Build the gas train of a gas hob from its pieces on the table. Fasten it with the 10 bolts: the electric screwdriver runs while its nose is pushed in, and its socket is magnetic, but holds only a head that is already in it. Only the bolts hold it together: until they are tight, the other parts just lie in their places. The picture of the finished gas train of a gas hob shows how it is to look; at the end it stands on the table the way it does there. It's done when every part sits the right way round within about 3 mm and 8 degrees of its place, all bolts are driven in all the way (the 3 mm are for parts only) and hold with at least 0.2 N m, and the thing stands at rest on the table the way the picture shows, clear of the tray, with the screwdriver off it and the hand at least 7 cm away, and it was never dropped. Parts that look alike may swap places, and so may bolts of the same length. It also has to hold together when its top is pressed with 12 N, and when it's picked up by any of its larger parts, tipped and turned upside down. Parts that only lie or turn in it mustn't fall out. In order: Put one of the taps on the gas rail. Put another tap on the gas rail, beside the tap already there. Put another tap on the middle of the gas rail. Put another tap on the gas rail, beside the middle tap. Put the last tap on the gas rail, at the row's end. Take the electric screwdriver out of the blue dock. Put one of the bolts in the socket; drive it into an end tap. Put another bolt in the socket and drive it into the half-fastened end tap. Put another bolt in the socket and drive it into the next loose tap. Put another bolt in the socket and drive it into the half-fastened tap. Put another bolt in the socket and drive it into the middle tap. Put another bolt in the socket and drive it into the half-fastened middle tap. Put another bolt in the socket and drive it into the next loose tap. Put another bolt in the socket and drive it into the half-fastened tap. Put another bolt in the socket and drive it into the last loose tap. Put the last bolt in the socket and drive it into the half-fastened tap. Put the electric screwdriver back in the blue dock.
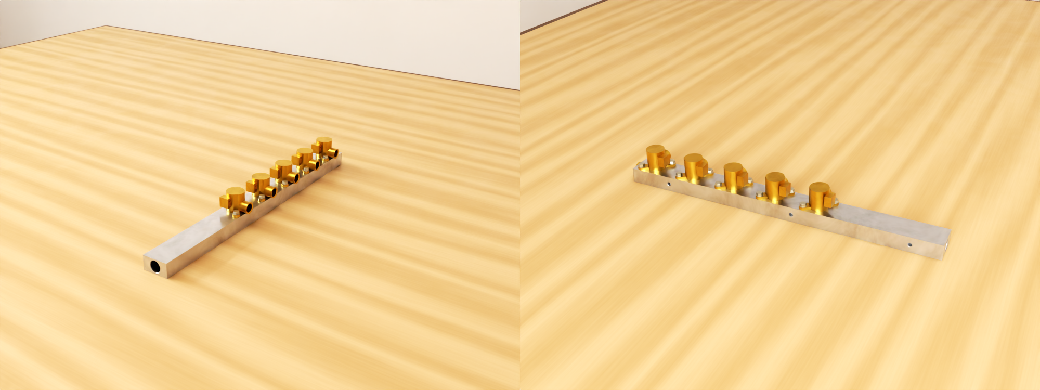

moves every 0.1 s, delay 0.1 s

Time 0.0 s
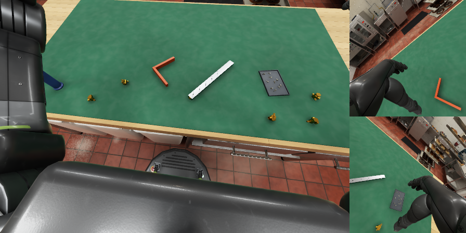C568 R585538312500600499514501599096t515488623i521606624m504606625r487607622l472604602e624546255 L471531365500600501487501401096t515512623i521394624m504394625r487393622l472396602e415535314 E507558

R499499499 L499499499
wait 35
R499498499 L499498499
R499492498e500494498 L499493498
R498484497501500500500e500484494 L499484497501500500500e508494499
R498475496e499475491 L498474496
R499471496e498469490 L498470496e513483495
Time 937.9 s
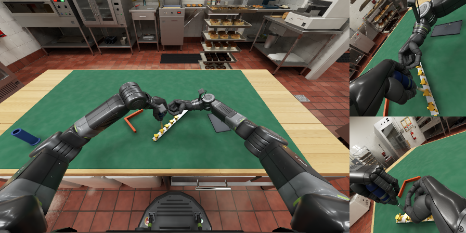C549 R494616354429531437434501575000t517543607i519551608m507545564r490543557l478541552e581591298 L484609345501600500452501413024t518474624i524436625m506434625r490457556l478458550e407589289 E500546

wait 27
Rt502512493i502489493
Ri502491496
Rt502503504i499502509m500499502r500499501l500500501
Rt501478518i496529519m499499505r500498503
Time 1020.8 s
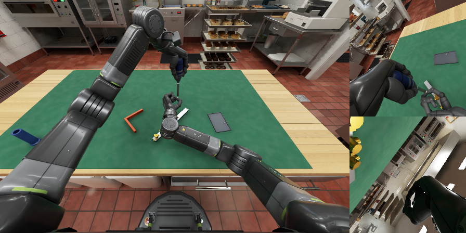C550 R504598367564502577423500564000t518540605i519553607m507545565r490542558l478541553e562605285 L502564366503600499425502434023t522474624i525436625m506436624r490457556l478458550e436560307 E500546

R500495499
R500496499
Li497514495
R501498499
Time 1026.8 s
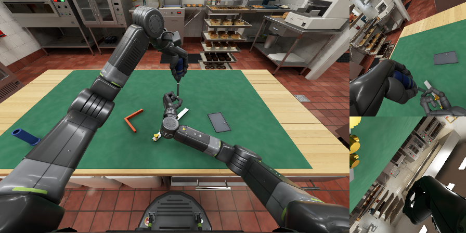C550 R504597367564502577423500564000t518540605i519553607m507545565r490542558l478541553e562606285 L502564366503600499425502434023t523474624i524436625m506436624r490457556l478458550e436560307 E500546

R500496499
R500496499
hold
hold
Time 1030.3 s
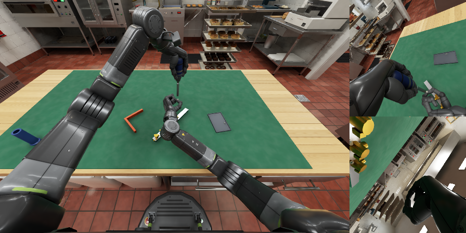C549 R508604371564502577423499564000t518540605i519553607m507545565r490542558l478541553e558618276 L506566370503600499426502433023t523474624i524436625m506436624r490457556l478458550e440562310 E500546

L501497498500494500500
L502498498500490500500
L503499498500489500500
L503500498500492500500t498467487
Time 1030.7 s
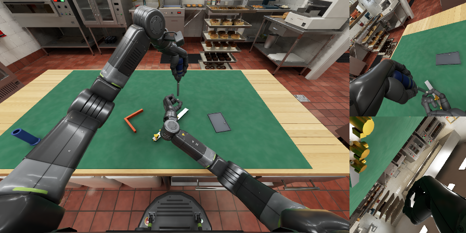C549 R508604371564502577423500564000t518540605i519553607m507545565r490542558l478541553e558618276 L506566370503600500433502426023t523474624i524436625m506436624r490457556l478458550e440562310 E500546

L502500498500495500500
hold
L500498499
hold
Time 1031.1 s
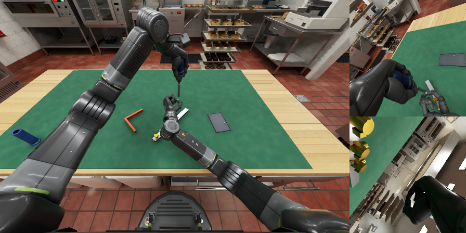C550 R504602368564502577423500564000t518540605i519553607m507545565r490542558l478541553e554616272 L503565366503600500437502422023t523474624i524436625m506436624r490457556l478458550e436561307 E500546

hold
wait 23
R502496499
R503492498
R503489498
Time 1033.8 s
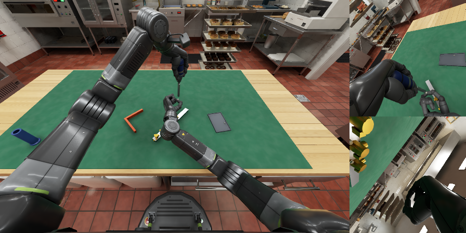C549 R508603371564502577423499564000t518540605i519553607m507545565r490542558l478541553e559618276 L507567370503600500438502422023t523474624i524436625m506436624r490457556l478458550e440563310 E500546

R501489499
R500491499
R499493499
R500495499
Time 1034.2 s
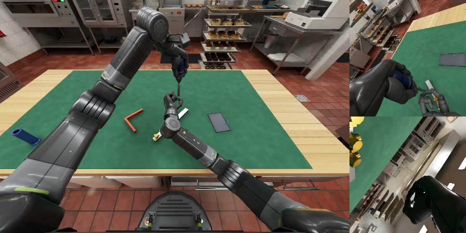C550 R505598367564502577423499564000t518540605i519553607m507545565r490542558l478541553e554616273 L503565366503600500437502422023t523474624i524436625m506436624r490457556l478458550e436561307 E500546

R500495499
R500496499
R500497499
R501498499 Lt499467487
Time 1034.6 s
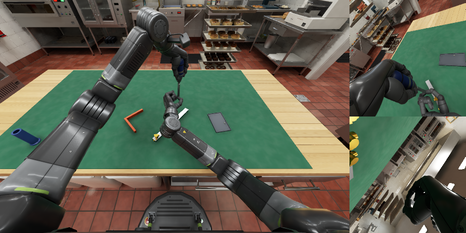C550 R505597367564502577423500564000t518540605i519553607m507545565r490542558l478541553e554615274 L503565366503600500437502422023t523474624i524436625m506436624r490457556l478458550e436561307 E500546

R501498500
R501498500
hold
R501497499
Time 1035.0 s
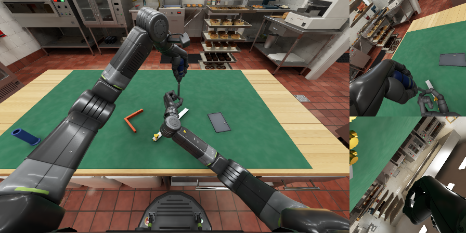C550 R505597368564502577423500564000t518540605i519553607m507545565r490542558l478541553e554615274 L503565366503600500437502422023t523474624i524436625m506436624r490457556l478458550e436561307 E500546

hold
hold
R500499499
R500500499
R500502499
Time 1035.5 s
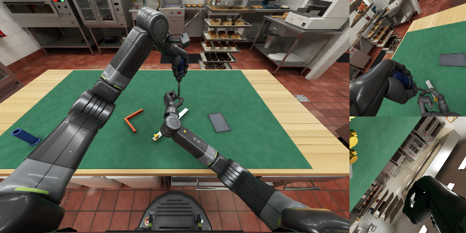C550 R505596368564502576423499564000t518540605i519553607m507545565r490542558l478541553e554615274 L503565366504600500437503422023t523474624i524436625m506436624r490457556l478458550e436561307 E500546

R500504499
R500506499
R501508499
R501509499
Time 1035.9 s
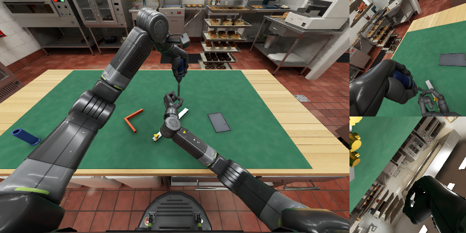C549 R509601371564502577423500564000t518541605i519553607m507545565r490542558l478541553e559618277 L507567370504600500438502422023t523474624i524436625m506436624r490457556l478458550e440563310 E500546

R500509499m500499501
R500507499
R500496499
hold
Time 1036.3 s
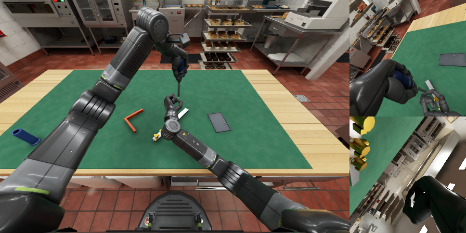C550 R505602368564502577423500564000t518541605i519553607m507544566r490542558l478541553e555616272 L503565366503600500437502422023t523474624i524436625m506436624r490457556l478458550e436561307 E500546

R500494499
hold
hold
hold
hold
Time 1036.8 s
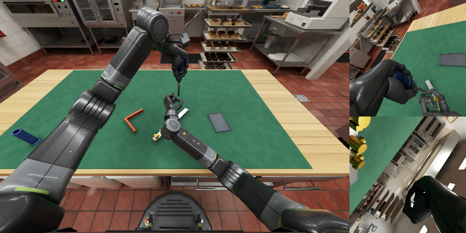C549 R509603371564502577423499564000t518541605i519553607m507544566r490542558l478541553e559618276 L507567370503600500438502422023t523474624i524436625m506436624r490457556l478458550e440563310 E500546

hold
hold
hold
hold
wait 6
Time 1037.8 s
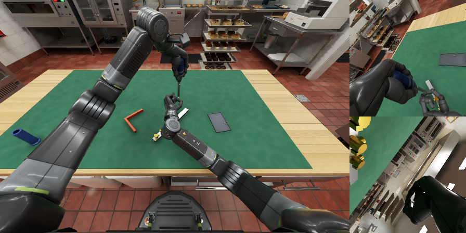C550 R505601368564502577423499564000t518541605i519553607m507544566r490542558l478541553e554616272 L503565366503600500437502422023t523474624i524436625m506436624r490457556l478458550e436561307 E500546

hold
hold
hold
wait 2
Lt498467487
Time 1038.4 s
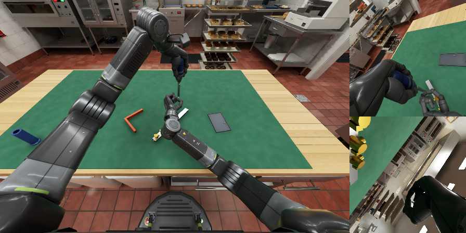C550 R505601368564502577423499564000t518541605i519553607m507544566r490542558l478541553e554616272 L503565366503600500437502422023t523474624i524436625m506436624r490457556l478458550e436561307 E500546

hold
hold
hold
hold
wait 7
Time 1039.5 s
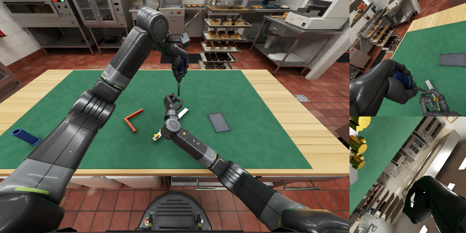C550 R505601368564502577423499564000t518541605i519553607m507544566r490542558l478541553e554616272 L503565366503600500437502422023t523474624i524436625m506436624r490457556l478458550e436561307 E500546

hold
hold
hold
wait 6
Re505495507
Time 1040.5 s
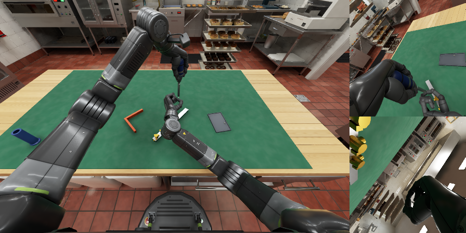C550 R505601368564502577423499564000t518541605i519553607m507544566r490542558l478541553e554616272 L503565366503600500437502422023t523474624i524436625m506436624r490457556l478458550e436561307 E500546

Re515486519
Re522477528
Re523471532
Re520468531
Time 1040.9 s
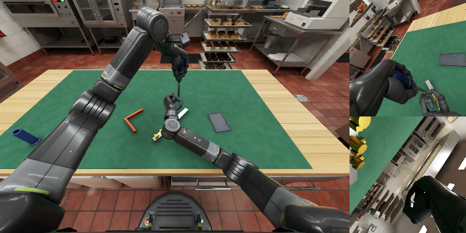C549 R509603371564502577423499564000t518541605i519553607m507544566r490542558l478541553e566610286 L507567370503600500438502422023t523474624i524436625m506436624r490457556l478458550e440563310 E500546

Re516466530
Re512464529
Re508462527
Re505461525
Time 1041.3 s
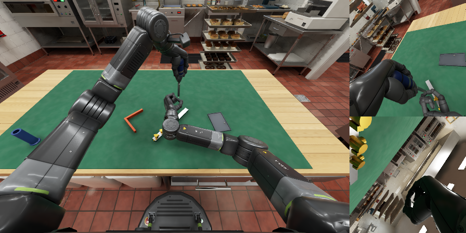C550 R505601367564502577423499564000t518541605i519553607m507544566r490542558l478541553e566598291 L503565366503600500437502422023t523474624i524436625m506436624r490457556l478458550e436561307 E500546

Re501460523
Re498459521
Re495458519
Re491458517
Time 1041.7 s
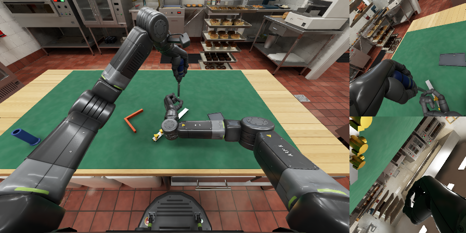C550 R505601368564502577423499564000t518541605i519553607m507544566r490542558l478541553e568582300 L503565366503600500437502422023t523474624i524436625m506436624r490457556l478458550e436561307 E500546

Re488459515
Re485458513
Re488469509
hold
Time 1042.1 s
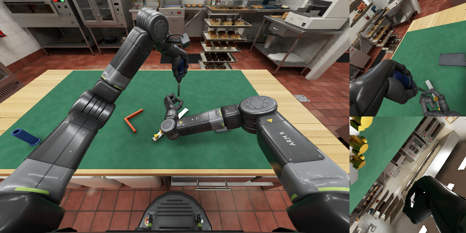C550 R505601368564502577423499564000t518541605i519553607m507544566r490542558l478541553e562562307 L503565366503600500437502422023t523474624i524436625m506436624r490457556l478458550e436561307 E500546

hold
hold
hold
hold
hold
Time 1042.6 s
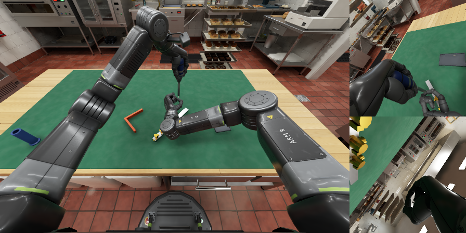C550 R505600367564502577423500564000t518541605i519553607m507544566r490542558l478541553e562561307 L503564366503600500437502422023t523474624i524436625m506436624r490457556l478458550e436561307 E500546

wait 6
Lt499467487
hold
hold
hold
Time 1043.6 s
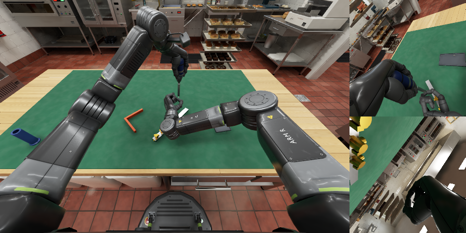C550 R505601367564502577423500564000t518541605i519553607m507544566r490542558l478541553e562561307 L503565366503600500437502422023t523474624i524436625m506436624r490457556l478458550e436561307 E500546

hold
hold
hold
hold
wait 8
